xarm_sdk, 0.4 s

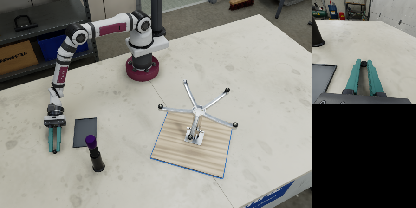R 291 -519 13, 86 -32 -40, -35 -94 0, 18. Camera 1041 -421 1014, -59 28 -75, 43 90 0
arm.set_servo_cartesian([291.2, -519.0, 13.2, 179.8, -66.1, -20.4])
arm.set_gripper_position(187)

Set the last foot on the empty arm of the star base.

arm.set_servo_cartesian([280.4, -511.8, 30.5, 177.2, -53.6, -16.5])
arm.set_gripper_position(3)
